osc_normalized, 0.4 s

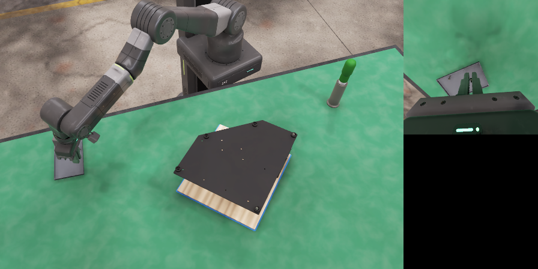R 255 -714 58, -3 -6 -100, 78 -62 2, 6. Camera 996 -699 1057, -49 31 -81, 53 85 0

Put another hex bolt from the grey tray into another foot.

[0.379, 0.383, 0.224, 0.253, -0.341, -0.164, 0.94]
